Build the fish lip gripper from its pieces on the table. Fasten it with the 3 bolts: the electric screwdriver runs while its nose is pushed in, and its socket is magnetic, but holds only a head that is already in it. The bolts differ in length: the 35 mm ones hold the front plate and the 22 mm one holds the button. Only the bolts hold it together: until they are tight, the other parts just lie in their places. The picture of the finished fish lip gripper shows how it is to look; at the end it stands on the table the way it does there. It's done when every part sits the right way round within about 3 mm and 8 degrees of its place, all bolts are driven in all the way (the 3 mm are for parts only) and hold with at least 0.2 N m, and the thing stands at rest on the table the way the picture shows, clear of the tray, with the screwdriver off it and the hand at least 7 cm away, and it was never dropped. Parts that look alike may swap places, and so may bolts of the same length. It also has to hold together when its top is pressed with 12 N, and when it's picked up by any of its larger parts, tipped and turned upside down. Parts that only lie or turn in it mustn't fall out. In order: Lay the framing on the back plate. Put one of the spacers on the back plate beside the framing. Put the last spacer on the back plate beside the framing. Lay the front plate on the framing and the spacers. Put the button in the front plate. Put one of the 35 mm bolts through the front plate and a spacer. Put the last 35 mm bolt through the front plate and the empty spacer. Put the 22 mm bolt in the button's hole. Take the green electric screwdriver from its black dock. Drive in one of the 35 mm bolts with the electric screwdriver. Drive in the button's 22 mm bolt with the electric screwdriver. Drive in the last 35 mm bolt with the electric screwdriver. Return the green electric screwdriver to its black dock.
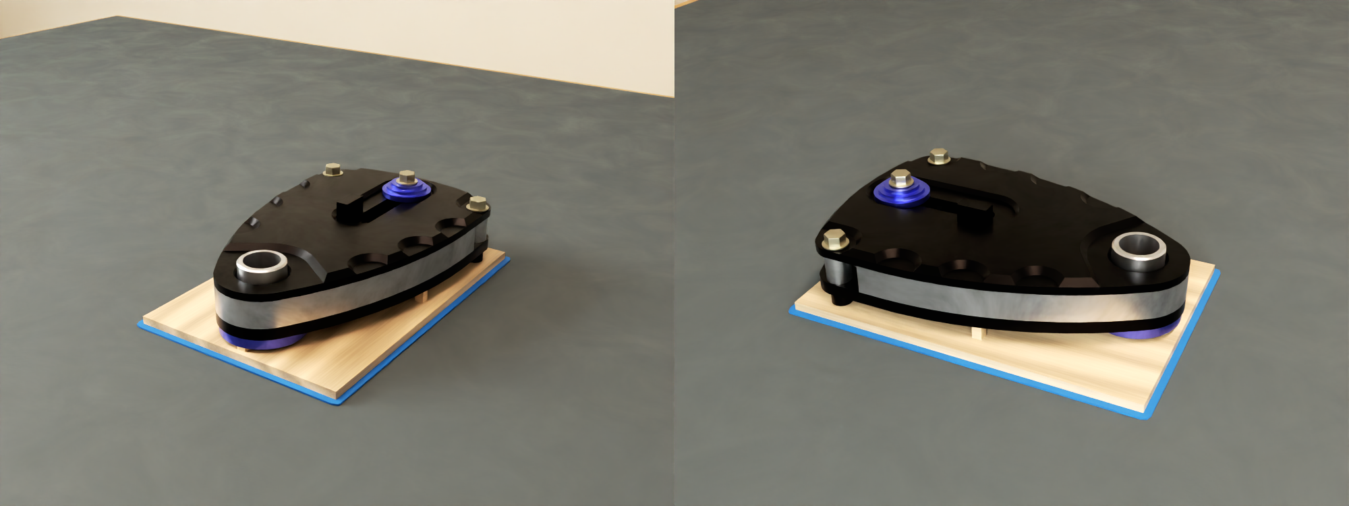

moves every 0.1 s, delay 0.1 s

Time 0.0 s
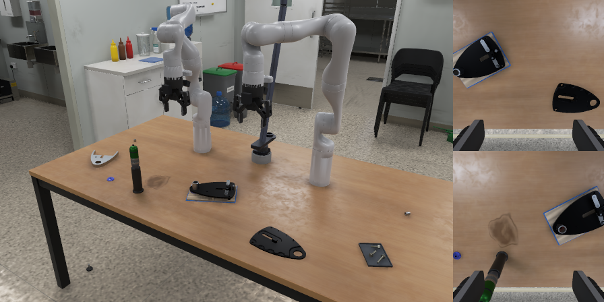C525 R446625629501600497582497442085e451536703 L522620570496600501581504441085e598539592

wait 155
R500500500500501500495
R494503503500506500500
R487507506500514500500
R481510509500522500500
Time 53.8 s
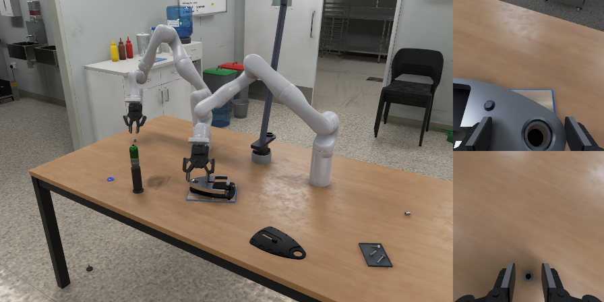C525 R373691743494583445401500510028e419566775 L468696604497573432401506511072e532591683

L500505500
L500505500
L500504499
L500504499
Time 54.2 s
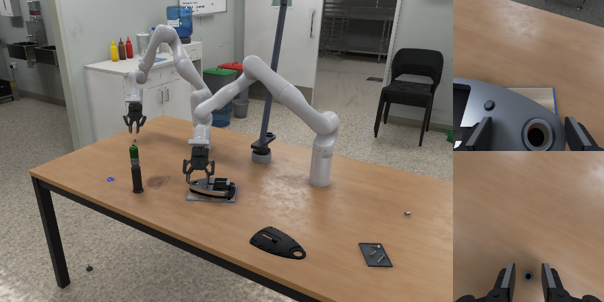C525 R373691743494583445401500510028e419566775 L468698604497573431401506511072e531592684

L500504499
L500504499
L500503499500500500500
hold
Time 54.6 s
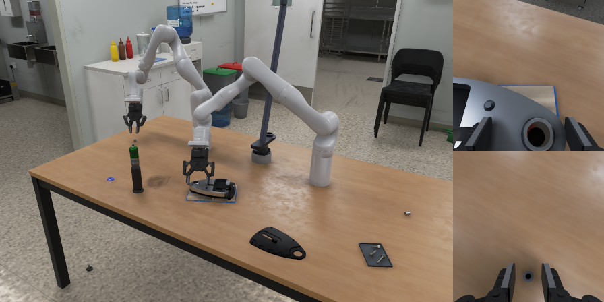C525 R373691743494583445401500510028e419566775 L468700604498573431401507510072e530594684

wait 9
L501500499
hold
L501500499500500500514
L501500499500500500508
hold
L501500500
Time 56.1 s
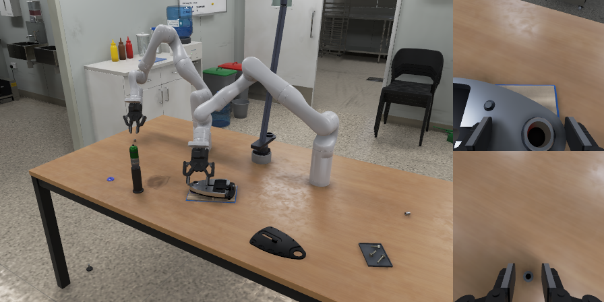C525 R373691743494583445401500510028e419566775 L468700603498573431401507510077e530594684

hold
hold
hold
hold
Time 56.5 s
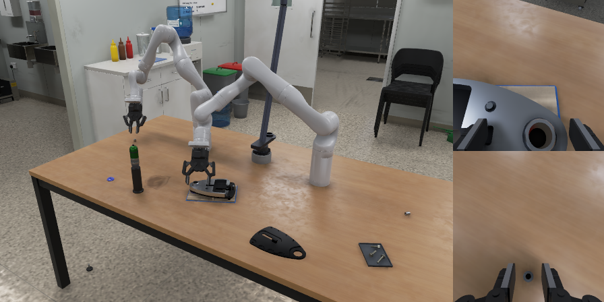C525 R373691743494583445401500510028e419566775 L468700603498573431401507510080e530594684

hold
L500494500
L499487500
L499480500
L500479500
L500485500
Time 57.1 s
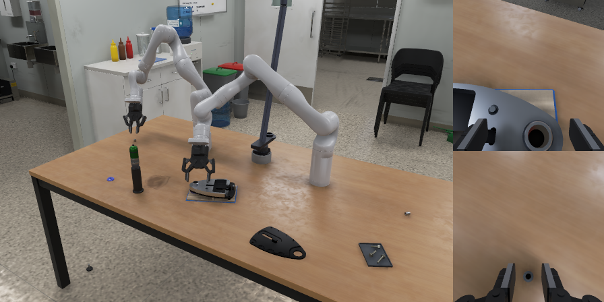C525 R373691743494583445401500510028e419566775 L468695603498573431401507511080e532590683

L500494500
hold
hold
hold
hold
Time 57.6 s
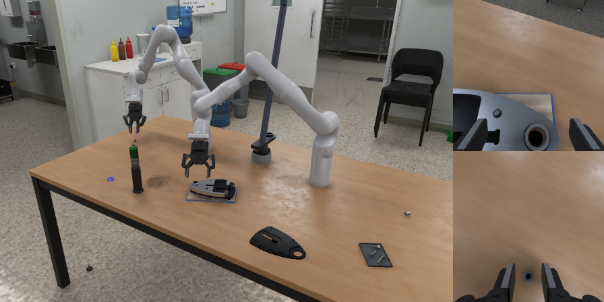C525 R373691743494583445401500510028e419566775 L468691603498573431401507510080e533588682

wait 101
L500500500500500500460
L507500495501498500460
L519500488502495500460
L532499478504492500463
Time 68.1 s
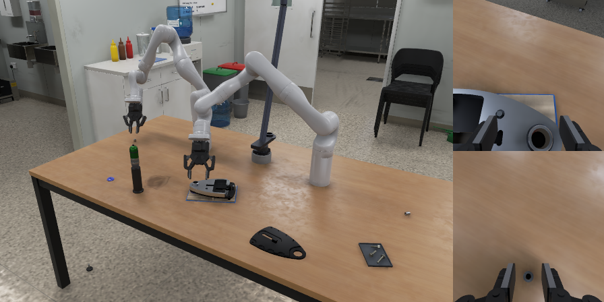C525 R373691743494583445401500510028e419566775 L470691602499573432401507509053e533587682

L541498472505491500500
L546498470505489500500
L549499473506489500500
L549498475506489501500
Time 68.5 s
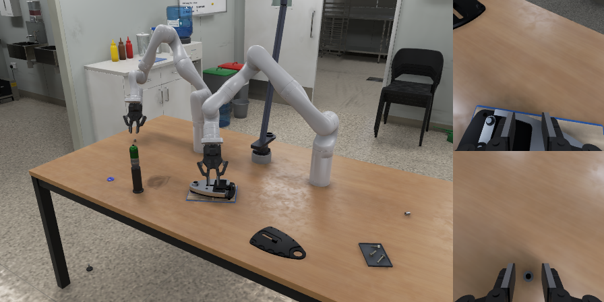C525 R373691743494583445401500510028e419566775 L488691590509578438400507495028e534580675

L550497474505488501500
L551498477505488501500
L552498477506488501500
L553499478506488501500
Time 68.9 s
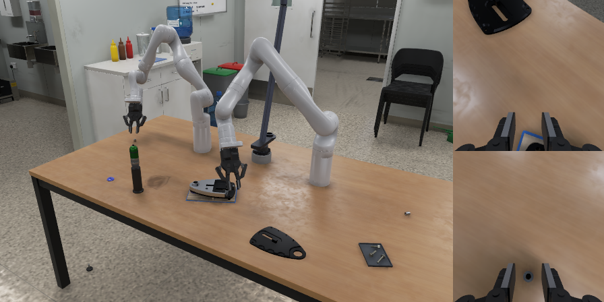C525 R373691743494583445401500510028e419566775 L509690580517583446403506478028e537570665

L552498480505488502500
L552498482505488502500
L552498482505488502500
L552498483505488502500
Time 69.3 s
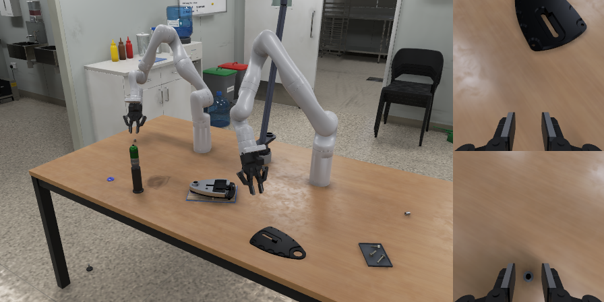C525 R373691743494583445401500510028e419566775 L531689571524587457408506462028e540561652

L553497484505488503500
L553497485505488503500
L553497487505488503500
L553498488505488503500
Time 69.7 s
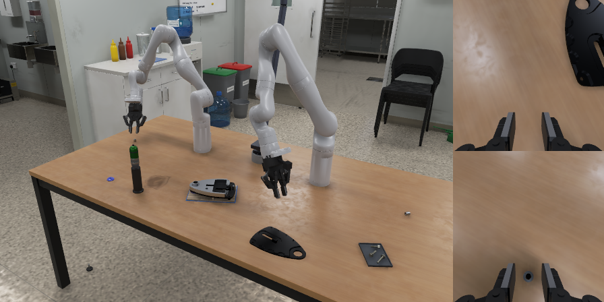C525 R373691743494583445401500510028e419566775 L551688564526591467414506448028e547552637

L555498489504488503500
L555498490504488504500
L554498491504488504500
L552498492504488504500
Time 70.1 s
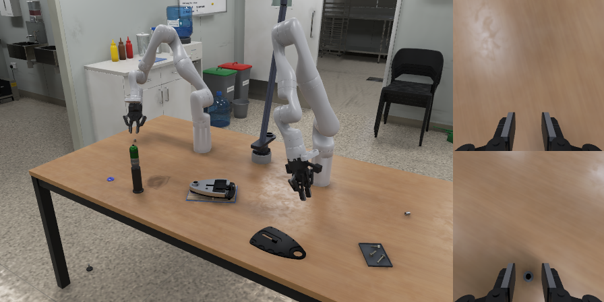C525 R373691743494583445401500510028e419566775 L576687559526594480426506433028e557545620

L551498493503488504500
L549498493503489503500
L548498494503489503500
L546498494502490504500
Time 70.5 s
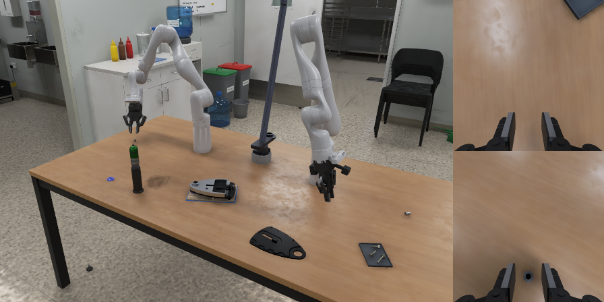C525 R373691743494583445401500510028e419566775 L598687555523597489438506422028e572541606

L545499496502490504500
L544499497502490503500
L545499498502490503500
L547498498502490504500
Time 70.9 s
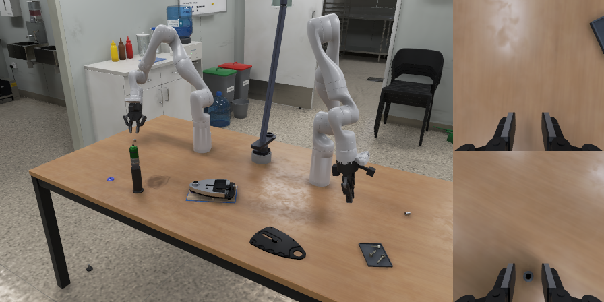C525 R373691743494583445401500510028e419566775 L617686553518598495450505414028e586540597

L548498500502489505500
L550499502502489505500
L552499504502489505500
L553498505501489505500
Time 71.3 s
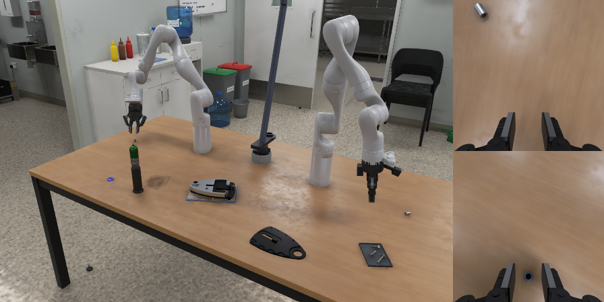C525 R373691743494583445401500510028e419566775 L637685553512599500463505407028e599540590

L554497507501488505500
L555499508501488505500
L554502508501489505500
L546507508500491504500
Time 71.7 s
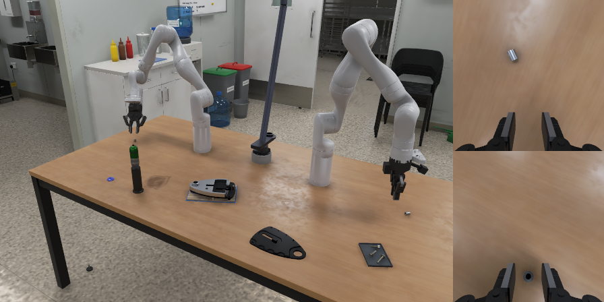C525 R373691743494583445401500510028e419566775 L661685556504600503479504402028e614543583

L536510507500492503500
L523515505500495502500
L514516503500497501500
L505511502
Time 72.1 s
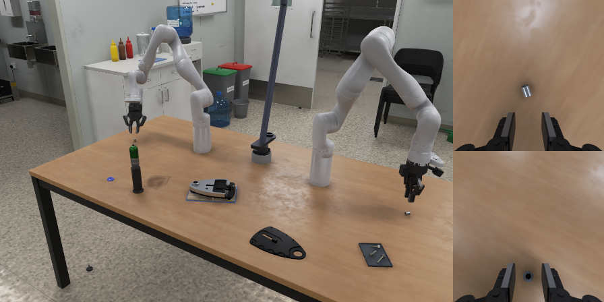C525 R373691743494583445401500510028e419566775 L674690558499600504488504401028e627549576

L502503501
hold
hold
hold
hold
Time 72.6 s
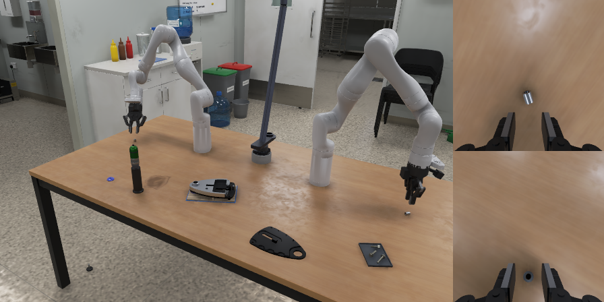C525 R373691743494583445401500510028e419566775 L675691558499600504489504401028e630550575

hold
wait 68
L500502500500499504500
L502505500500495511500
L504509501500491518500
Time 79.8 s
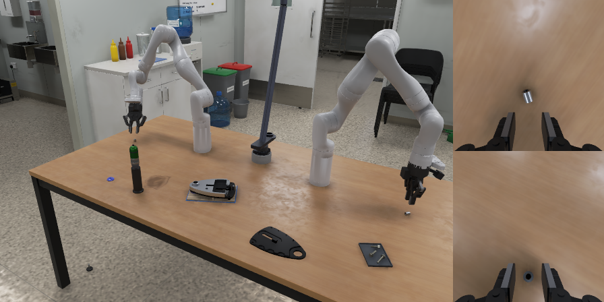C525 R373691743494583445401500510028e419566775 L675692558495600504490504401028e631550574

R500500500 L505510501499490523500e562526502
L505511501498489526500e573530514
L506510502496488527500
L504512502495488526500
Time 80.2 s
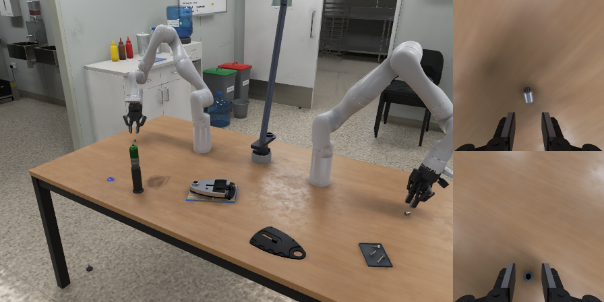C525 R373691743494583445401500510028e419566775 L677695558463593500505502400028e653560574

L504513502495489523500
L503514501495492519500
L503515500497495512500
L501514500498497505500
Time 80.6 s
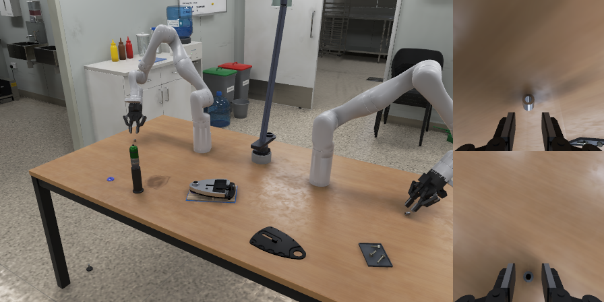C525 R373691743494583445401500510028e419566775 L679700559438577489518500402028e676577578

hold
L501502501
hold
L500500500
hold
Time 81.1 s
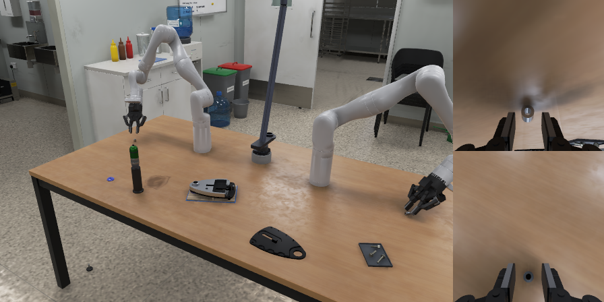C525 R373691743494583445401500510028e419566775 L679703559436576487519499402028e681581579

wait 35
L500502500
L500504501500501501500
L499505501
L500505500
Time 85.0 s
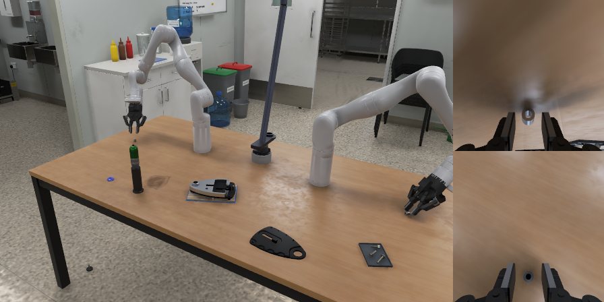C525 R373691743494583445401500510028e419566775 L679704559436575487519499402028e681582579

hold
L500501500
L500501500500500499490
L500501500500500499483
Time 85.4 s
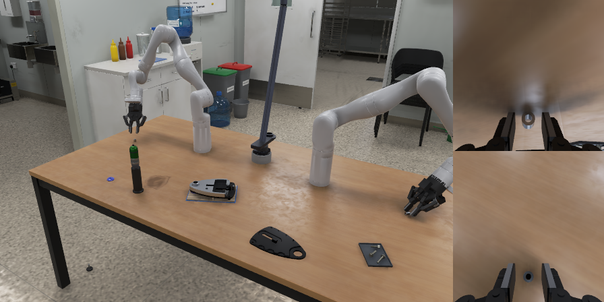C525 R373691743494583445401500510028e419566775 L679705559435575487519499402028e682583579

hold
L500501499500500500500
hold
hold
L499501500500500500497
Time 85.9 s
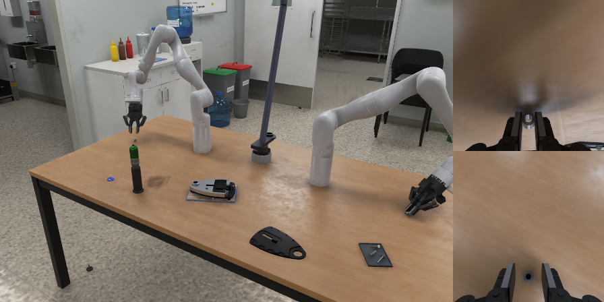C525 R373691743494583445401500510028e419566775 L679705559436576487518499402013e682583579

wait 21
L498491499500501500500
L496476499500503499500
L488465496500509496500
L476464493501516493500
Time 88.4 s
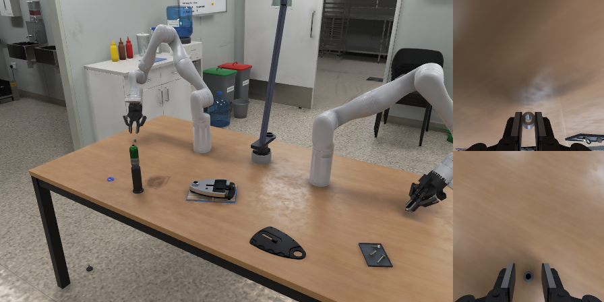C525 R373691743494583445401500510028e419566775 L678698559437577489515499401013e679579579

L464468488501522492500
L461474488501525490500
L458479487500527490500
L457481485499528489500
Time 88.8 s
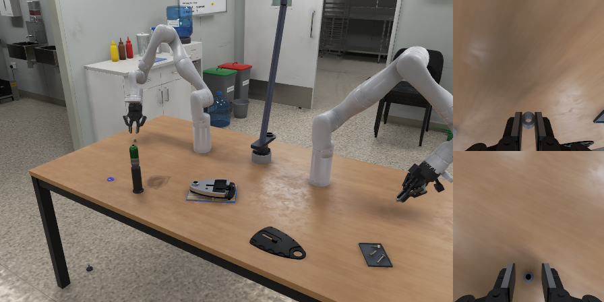C525 R373691743494583445401500510028e419566775 L663686555447584508483499401013e660564575

L457482487498527489500
L458483489497527490500
L460485491496527491500e456476514
L459487492495527491500
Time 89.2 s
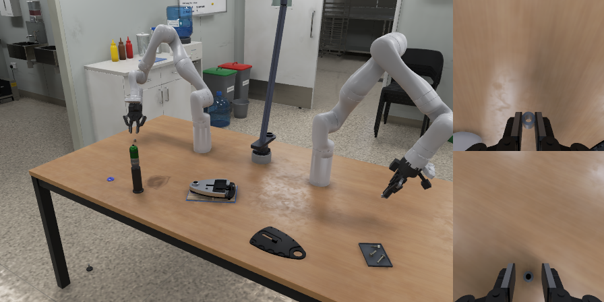C525 R373691743494583445401500510028e419566775 L645679550466592522446501416013e637552575

L459488494494526491500
L459489494493526492500
L459492496492526493500
L458494498491527494500
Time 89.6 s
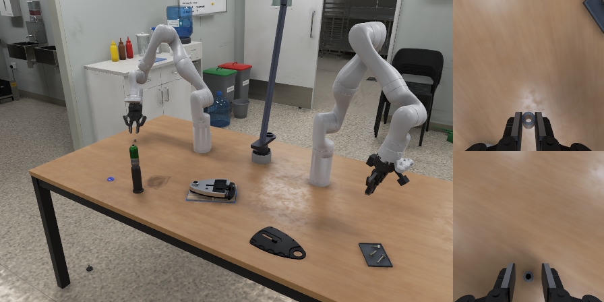C525 R373691743494583445401500510028e419566775 L628674548487597522418502442013e620544583

L459496500491527495500
L460497502491526496500
L460498504490526497500
L459498505489526498500
